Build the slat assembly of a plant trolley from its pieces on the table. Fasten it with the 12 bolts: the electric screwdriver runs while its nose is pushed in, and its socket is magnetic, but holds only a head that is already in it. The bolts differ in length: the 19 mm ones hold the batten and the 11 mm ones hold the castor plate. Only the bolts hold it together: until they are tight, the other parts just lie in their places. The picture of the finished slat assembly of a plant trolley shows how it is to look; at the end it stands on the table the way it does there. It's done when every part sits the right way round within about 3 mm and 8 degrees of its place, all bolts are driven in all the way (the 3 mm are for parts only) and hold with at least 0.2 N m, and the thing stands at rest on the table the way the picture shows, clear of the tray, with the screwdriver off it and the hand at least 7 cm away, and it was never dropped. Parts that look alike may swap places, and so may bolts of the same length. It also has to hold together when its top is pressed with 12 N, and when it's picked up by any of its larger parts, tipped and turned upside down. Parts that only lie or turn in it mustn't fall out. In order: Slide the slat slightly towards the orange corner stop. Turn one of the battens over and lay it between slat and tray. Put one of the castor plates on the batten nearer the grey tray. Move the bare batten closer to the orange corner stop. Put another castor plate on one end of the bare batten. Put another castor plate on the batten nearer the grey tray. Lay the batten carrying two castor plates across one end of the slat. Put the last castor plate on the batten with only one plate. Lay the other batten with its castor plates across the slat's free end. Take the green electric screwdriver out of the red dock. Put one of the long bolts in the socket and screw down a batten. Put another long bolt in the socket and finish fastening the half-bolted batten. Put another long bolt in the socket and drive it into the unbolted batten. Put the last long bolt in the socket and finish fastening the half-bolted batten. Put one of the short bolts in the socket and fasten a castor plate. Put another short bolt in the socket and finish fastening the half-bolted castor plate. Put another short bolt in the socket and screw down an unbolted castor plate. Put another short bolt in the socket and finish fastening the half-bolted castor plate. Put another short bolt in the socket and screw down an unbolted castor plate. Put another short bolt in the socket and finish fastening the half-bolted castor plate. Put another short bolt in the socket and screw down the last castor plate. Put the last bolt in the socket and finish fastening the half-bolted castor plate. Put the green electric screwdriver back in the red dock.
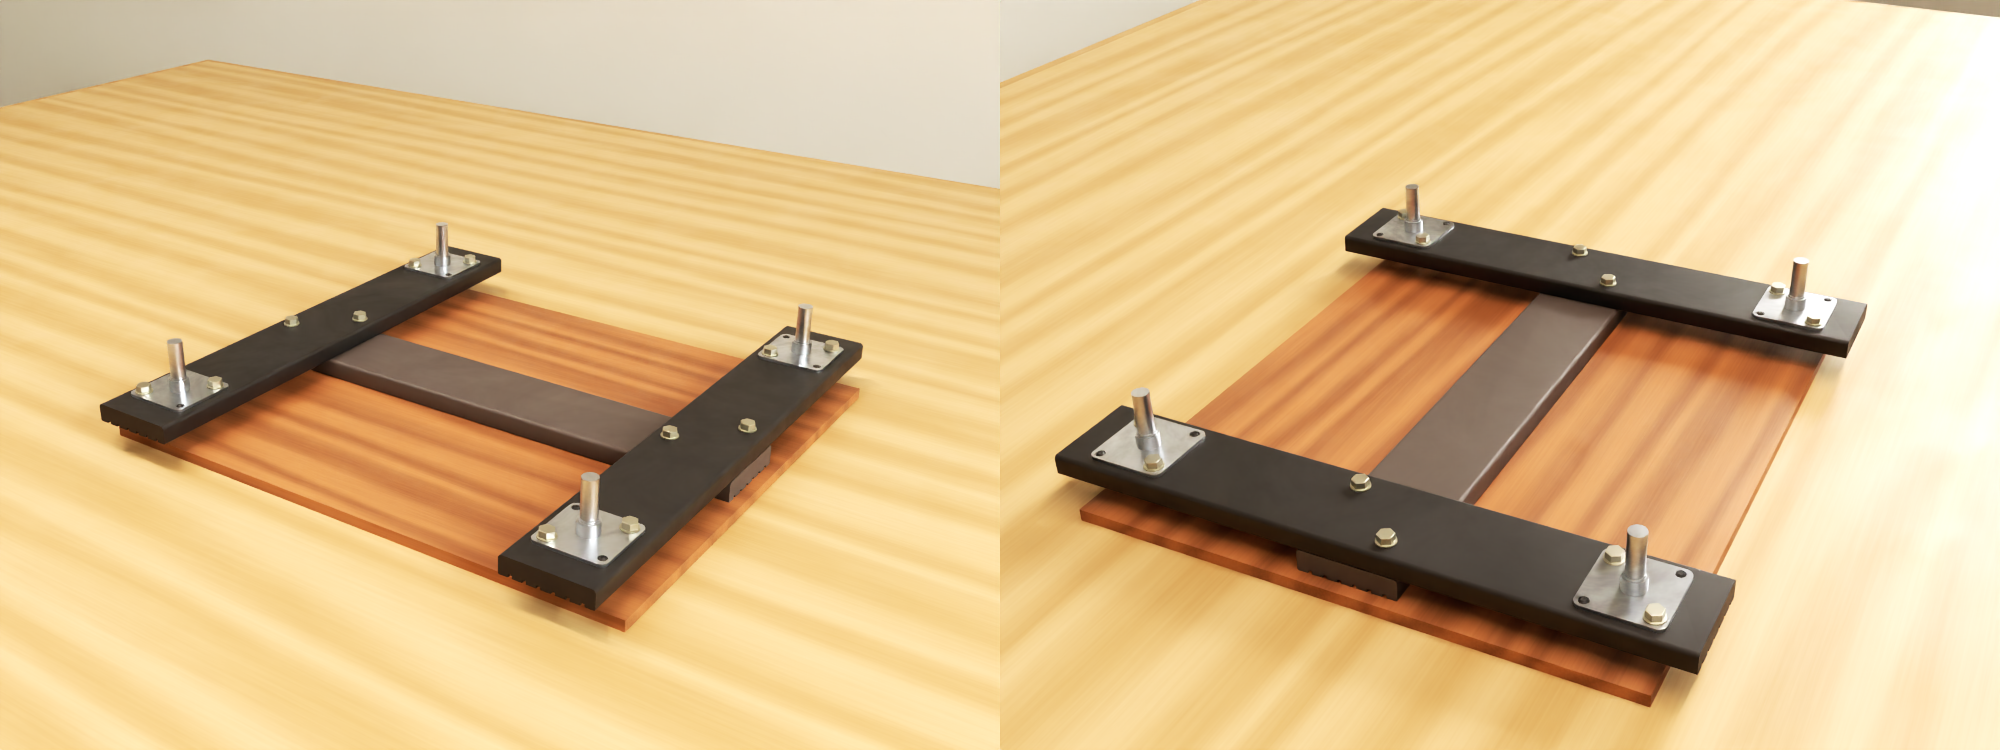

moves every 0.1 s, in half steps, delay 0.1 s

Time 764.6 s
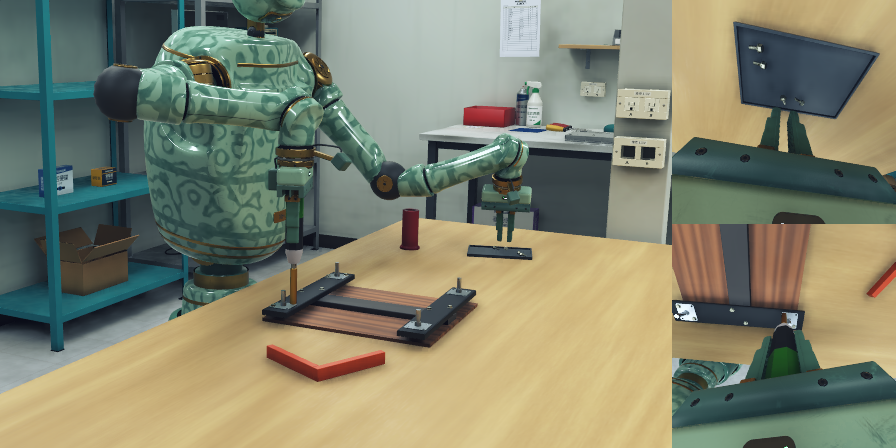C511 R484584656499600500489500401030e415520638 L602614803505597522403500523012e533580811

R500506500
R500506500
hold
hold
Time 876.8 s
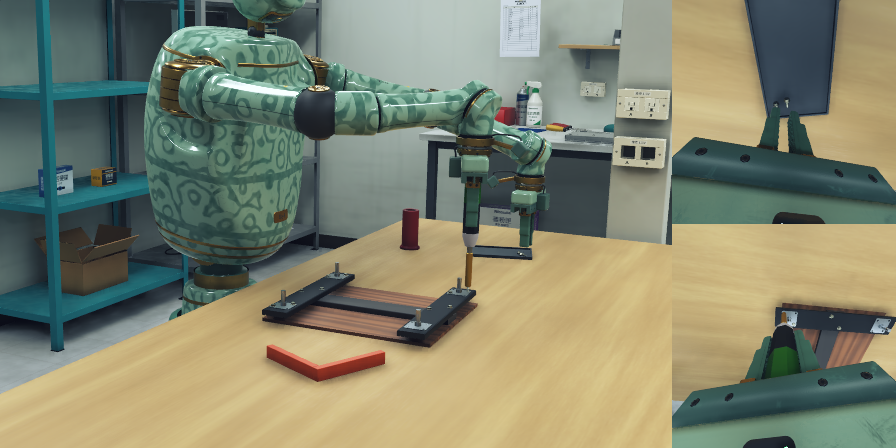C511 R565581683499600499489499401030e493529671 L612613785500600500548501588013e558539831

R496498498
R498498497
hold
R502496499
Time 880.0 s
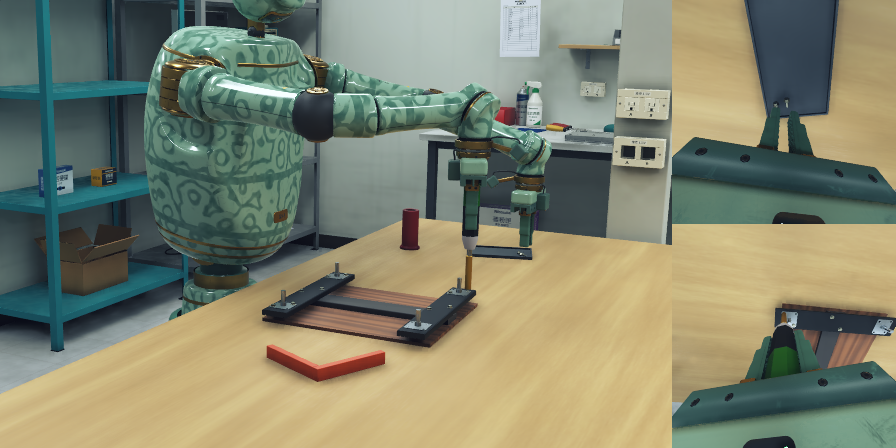C511 R564582683500600500489500401030e493530671 L612613785500600500548501588013e558539831

R500506500
R500506500
R498508501
hold
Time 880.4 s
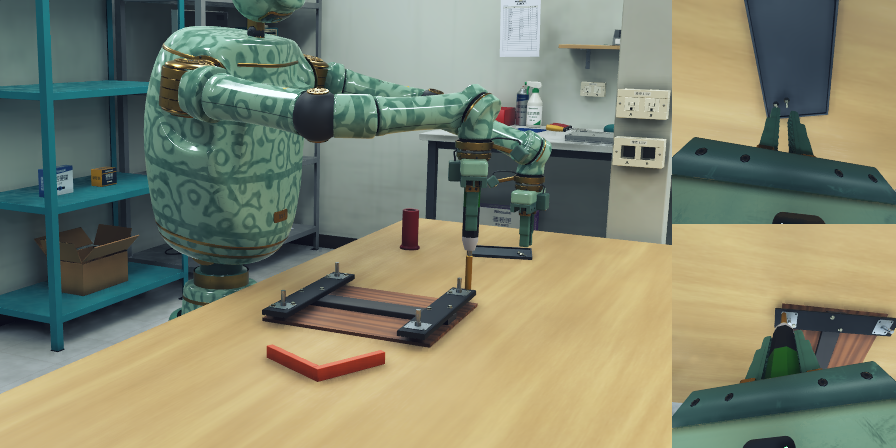C511 R565582683500600500489500401030e493530671 L612613785500600500548501588013e558539831

hold
R499508498
hold
hold
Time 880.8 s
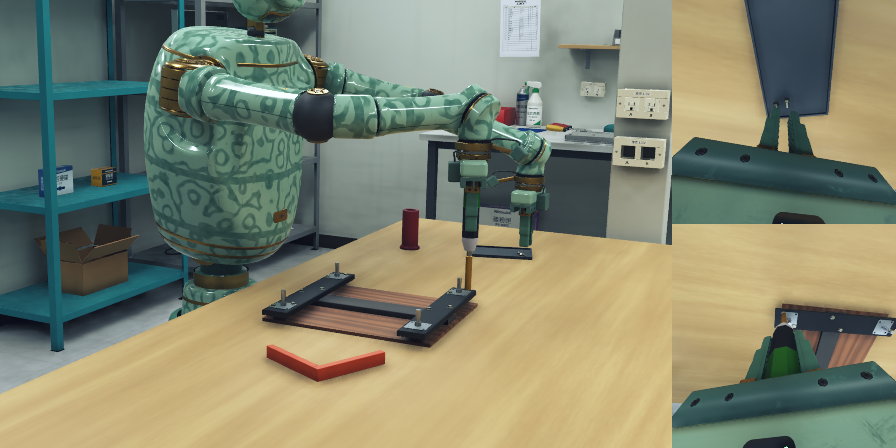C511 R564583683500600500489500401030e493530671 L612613785500600500548501587013e558539831

hold
R500508500
hold
hold
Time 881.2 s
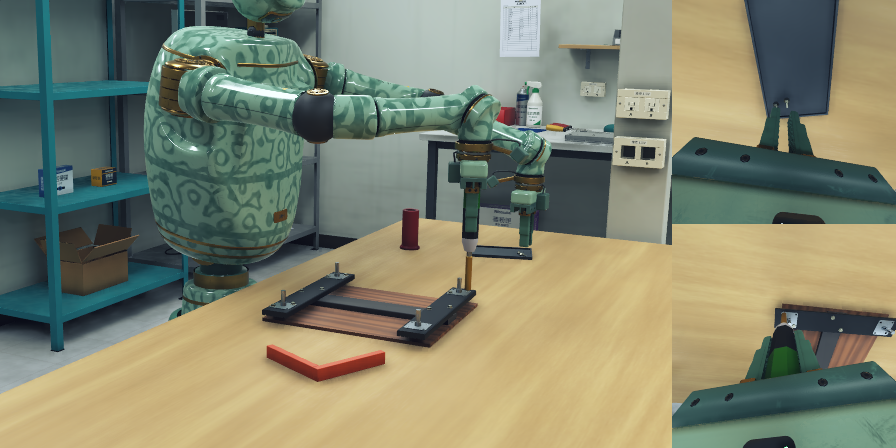C511 R564583683500600500489500401030e493531671 L612613785500600500548501587013e558539831

hold
R498508501
hold
hold
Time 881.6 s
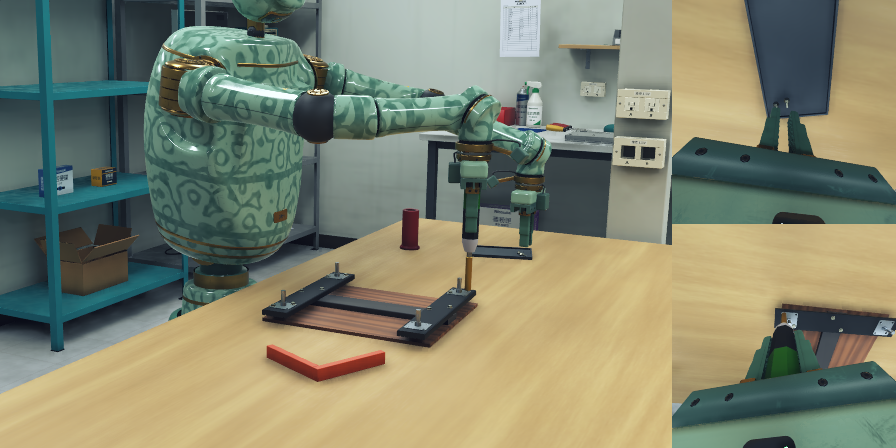C511 R565583683500600500489500401030e493531671 L612613785500600500548501587013e558539831

R499508498
hold
hold
R500508500
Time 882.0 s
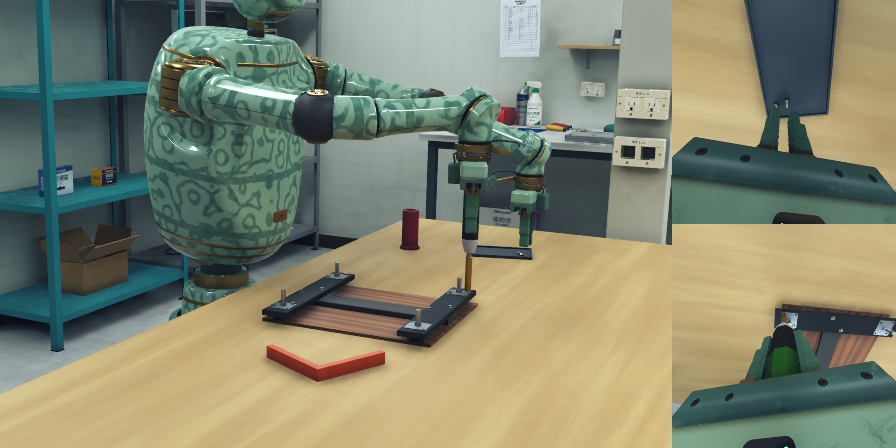C511 R564583683500600500489500401030e493531671 L612613785500600499548501588013e558539831

hold
hold
R498508501
hold
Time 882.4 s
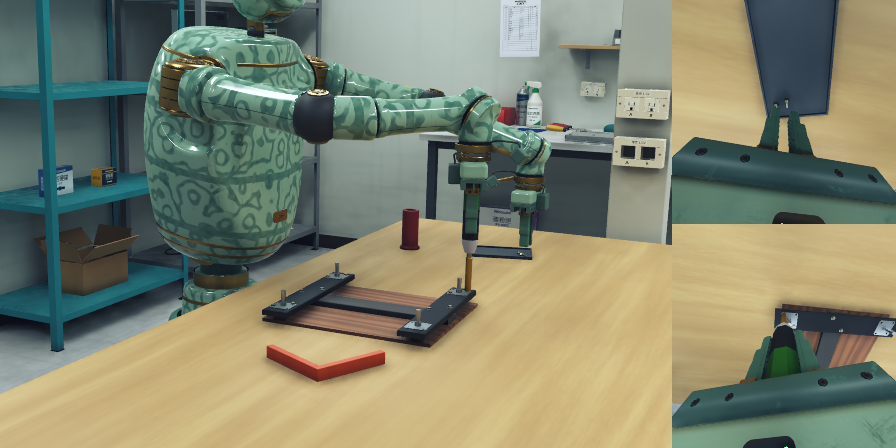C511 R565584683500600500489500401030e493531671 L612613785500600499548501588013e558539831

hold
R499508498
hold
hold
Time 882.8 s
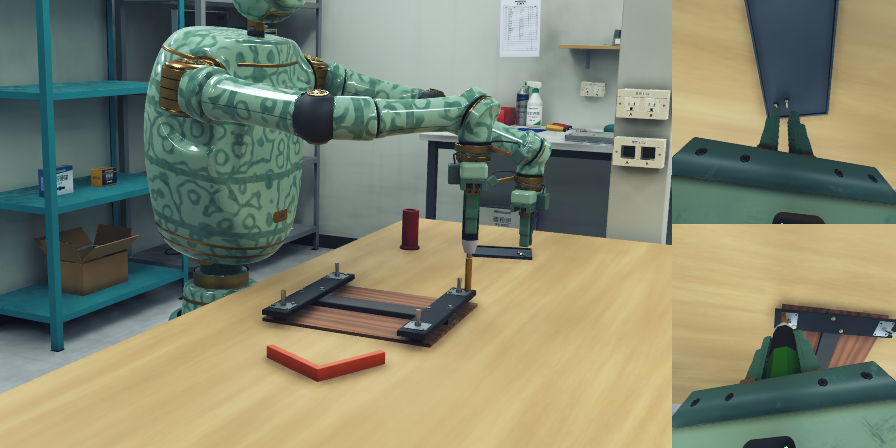C511 R564584683500600500490500400030e493531671 L612613785500600500548501588013e558539831

R500510500
hold
hold
hold
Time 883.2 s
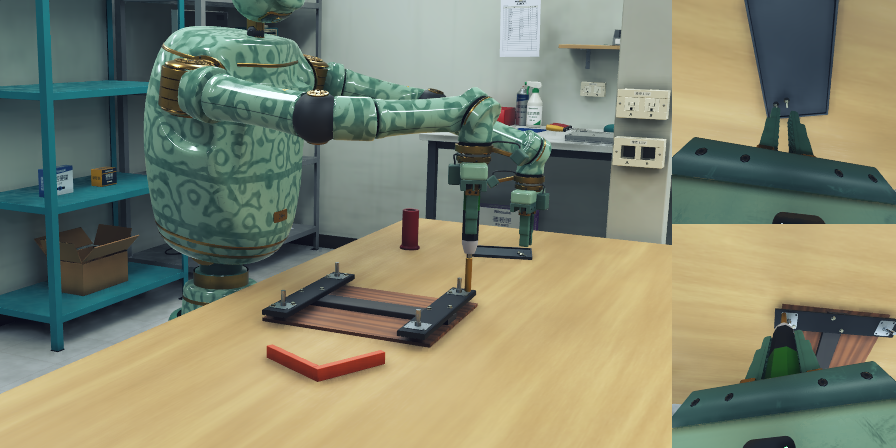C511 R565584683500600500489500401030e493531671 L612613785500600499548501588013e558539831

hold
hold
hold
Re499530506
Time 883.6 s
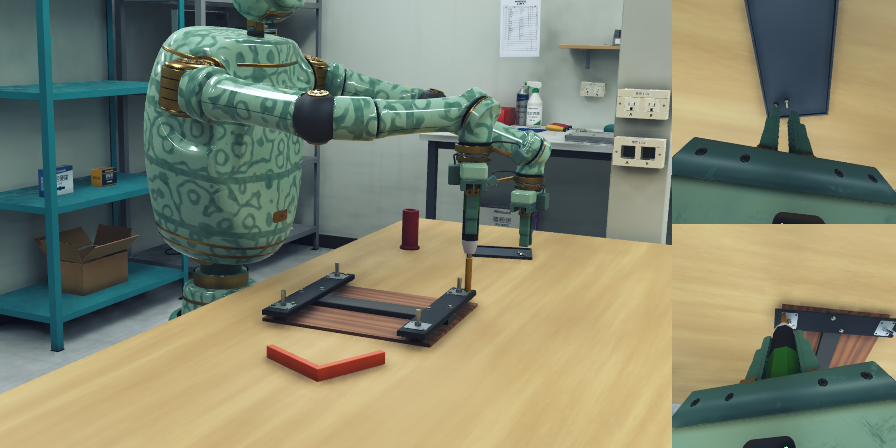C511 R565584683500600500489500401030e493531671 L612613785500600499548501587013e558539831

hold
R498508501
R498502501
R498496501
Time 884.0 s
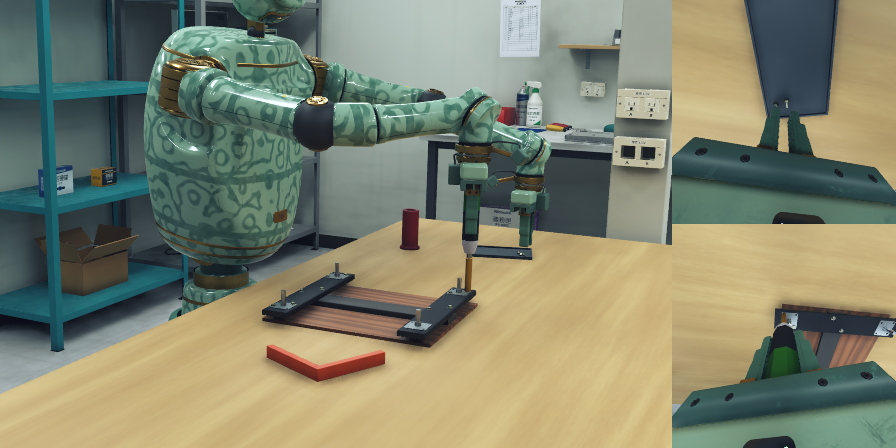C511 R565584683500600500489500401030e493534672 L612613785500600499548501587013e558539831

R500490500
R500486500
R498486501
hold
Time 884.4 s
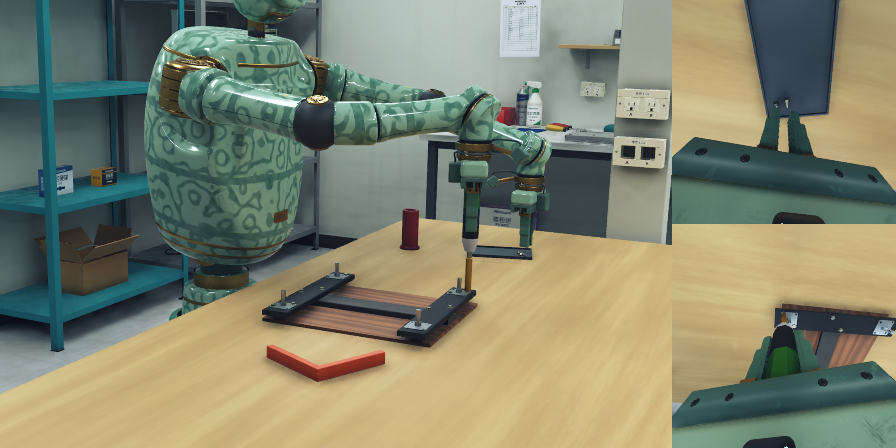C511 R565583683500600500489500401030e493534672 L612613785500600500548501587013e559539832

hold
R500498500
hold
hold
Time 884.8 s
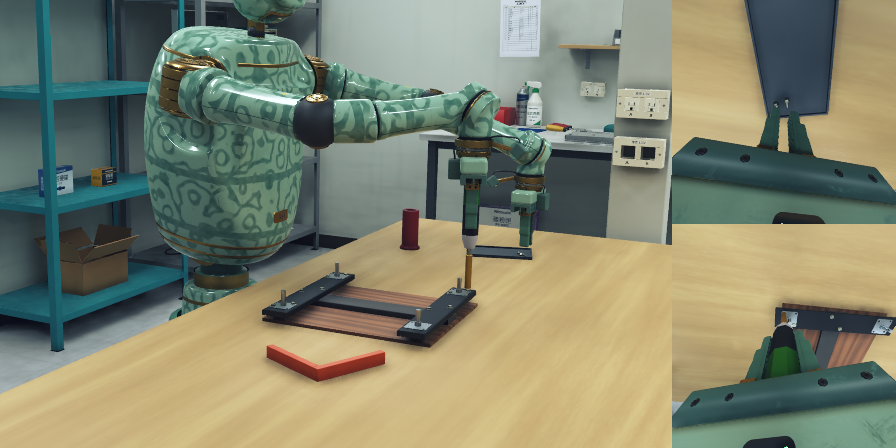C511 R564581683500600500489500401030e493533672 L612613785500600500548501588013e558539831

hold
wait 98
L497498502
L493500504
L492502505500498500500
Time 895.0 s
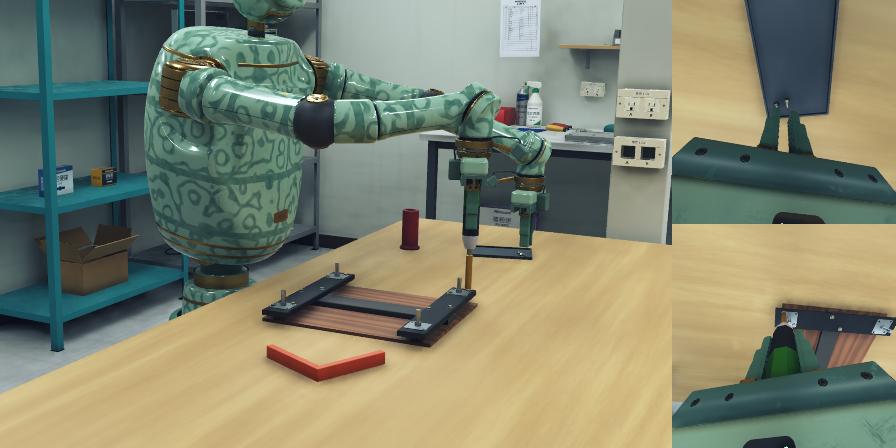C511 R565582683500600500489500401030e493533672 L612613785500600500548501587013e558539832

L490502506
L488500507
L488500507
L487502506500498500500
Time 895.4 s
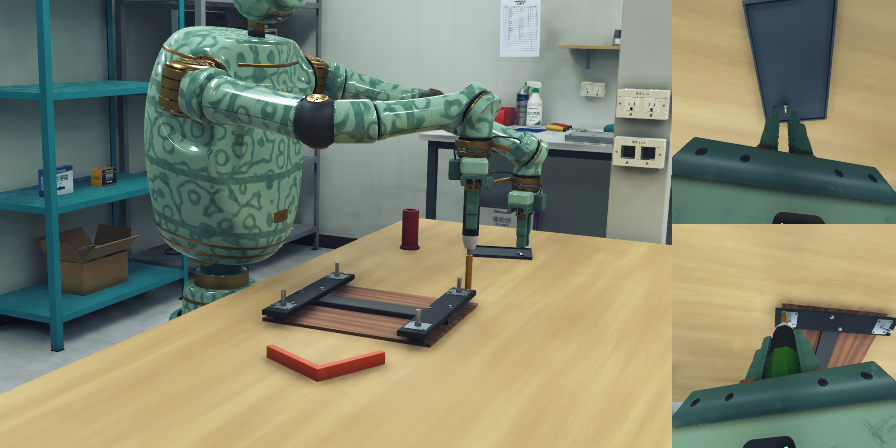C511 R565582683500600500489500401030e493533672 L610614786500600500548500588013e558539834

L488502507
L490502506
L490502506500498500500
L492502505
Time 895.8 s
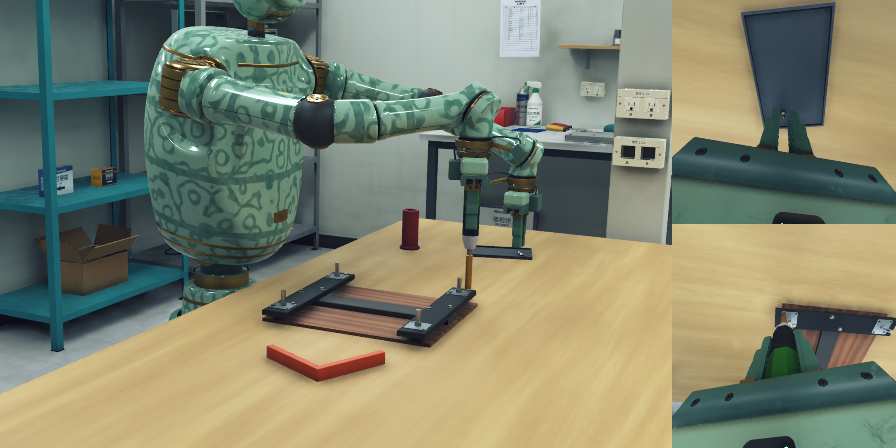C511 R565582683500600500489500401030e493533672 L608614788500600500547500588013e558539837

L495504503
L496508500
L497508499
L498508501
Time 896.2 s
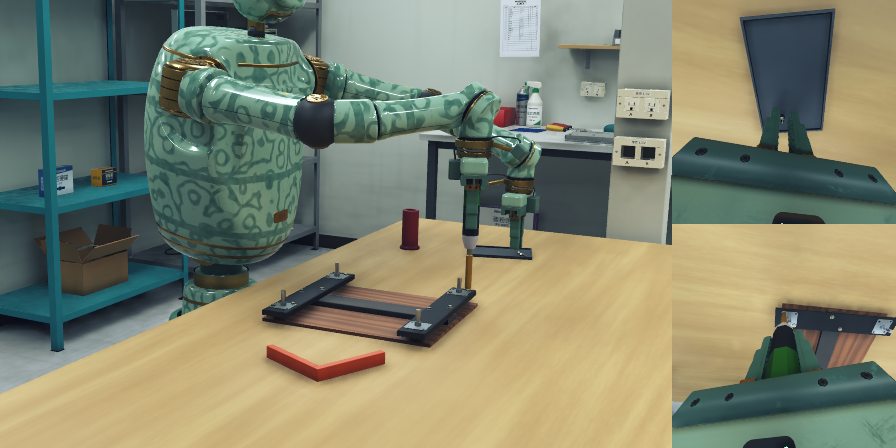C511 R565582683500600500489500401030e493533672 L607616788500600500546500589013e557539838

L500508500
L499508498
L499506498
L500504500
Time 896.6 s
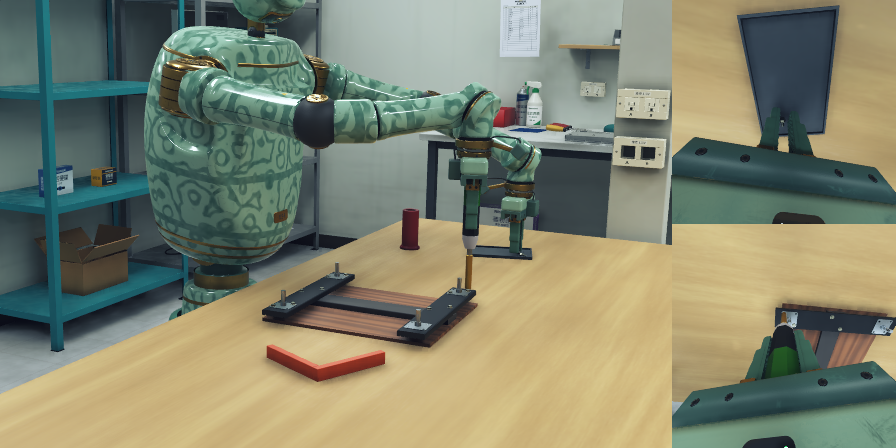C511 R565582683500600500489500401030e493533672 L607618788500600500546500589013e557540837

hold
hold
L498498501500500500497
L498498501500500500508
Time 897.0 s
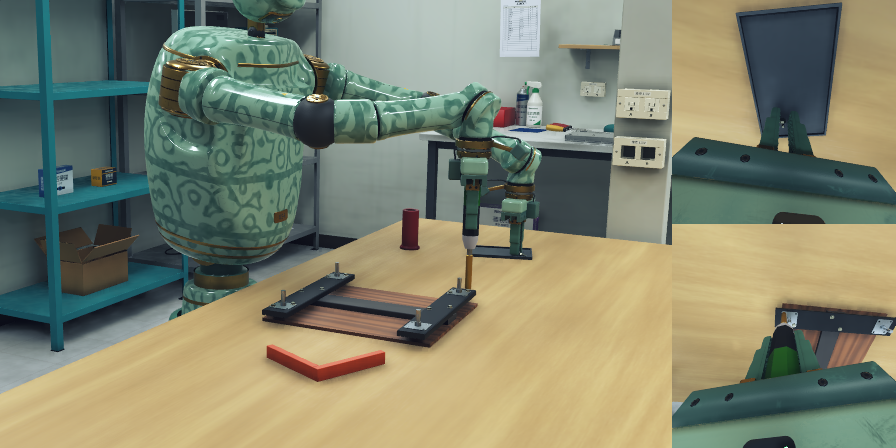C511 R565582683500600500489500401030e493533672 L607618788500600500546500589013e557541837

L498498501500500500508
L498498501499500498508
hold
L498498501500500500508
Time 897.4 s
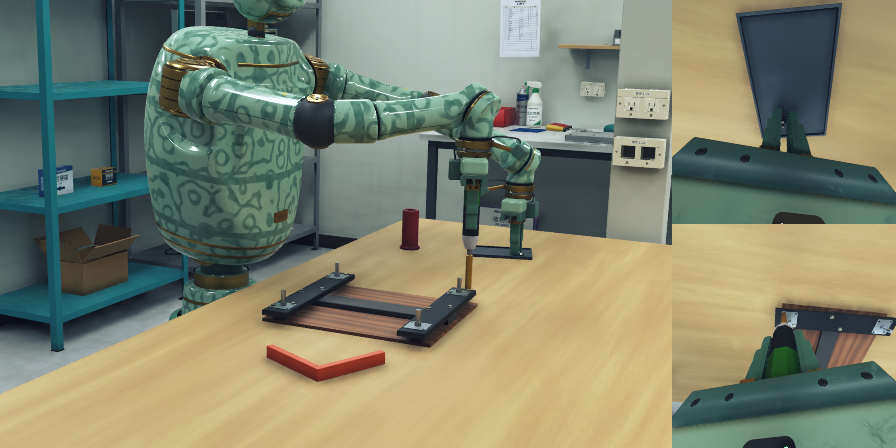C511 R565582683500600500489500401030e493533672 L607618788500600499546500589009e557541837

hold
hold
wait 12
L497496507
L495496510
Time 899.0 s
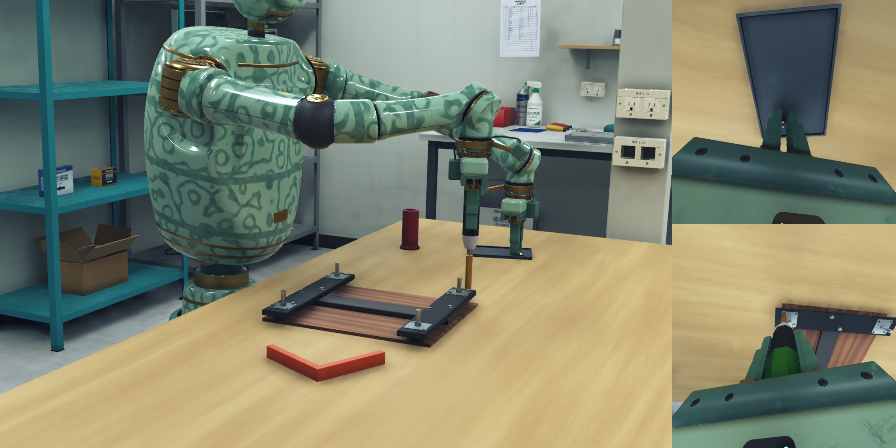C511 R565582683500600500489500401030e493533672 L607618788500600500546500589009e557541837

L494500513
L495502510
hold
hold
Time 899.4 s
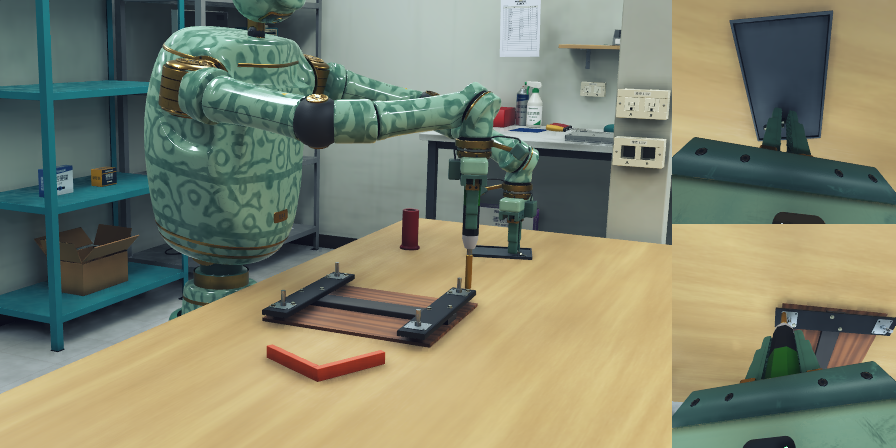C511 R565582683500600500489500401030e493533672 L606618790500600500546500589009e557540840

L498500501
L498500501500500500515
L498500501500500500507
hold
hold
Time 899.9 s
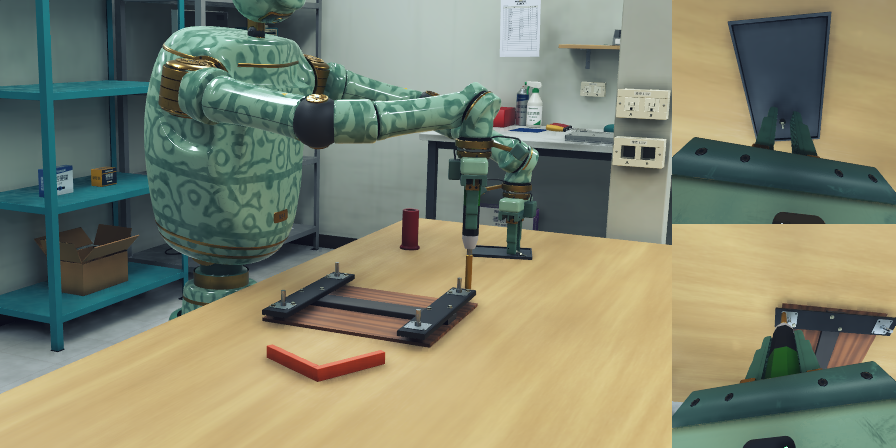C511 R565582683500600500489500401030e493533672 L606619791500600500546500589016e557540840

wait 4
L498494501500500500497
L499484498
L505478497500492500500
L517478494500478500500
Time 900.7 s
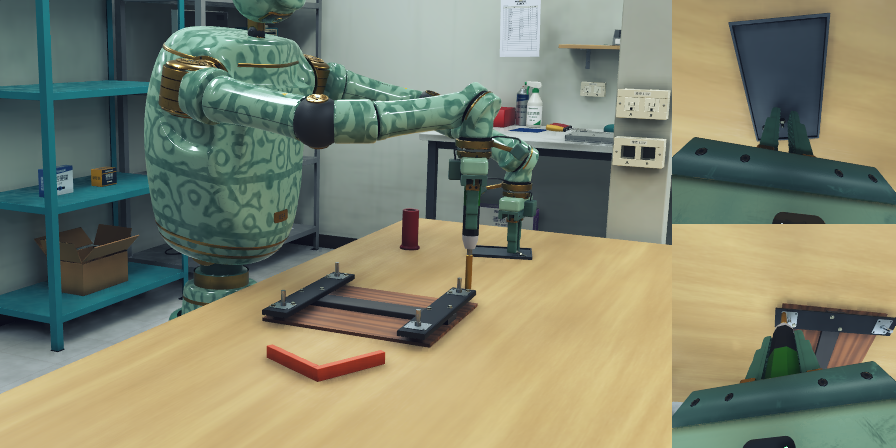C511 R565582683500600500489500401030e493533672 L606618791500600500546500589013e557540840

L526482493500466500500
L526488493500466500500
L520492494499472498500
hold
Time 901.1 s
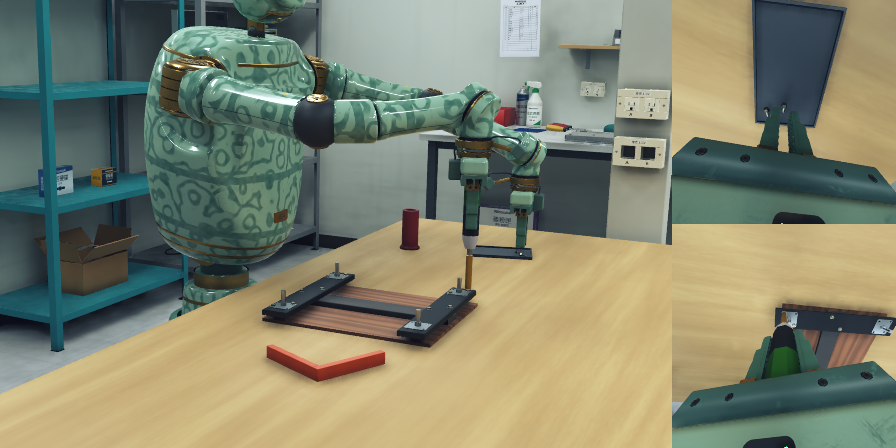C511 R565582683500600500489500401030e493533672 L610614789499600500528500596013e558539836

L503496501
L500498500500500500500
hold
hold
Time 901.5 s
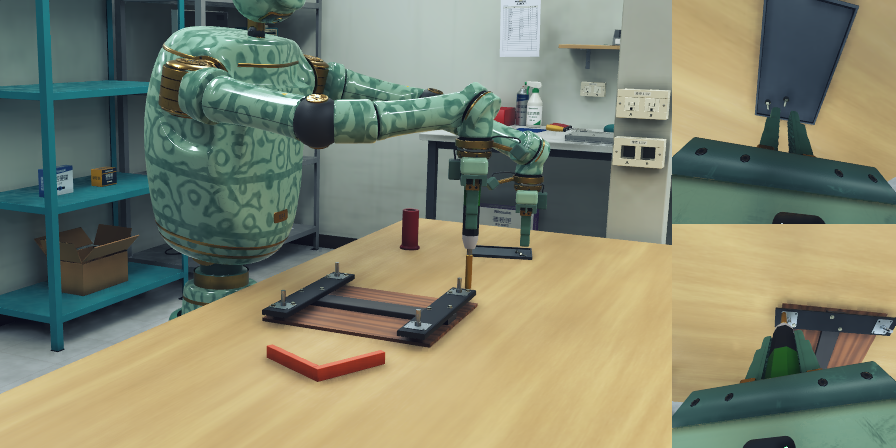C511 R565582683500600500489500401030e493533672 L612614789500600499522501598013e558539834

hold
hold
L498498501
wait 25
L497500502
L495504503500496500500
L492506503500494500500
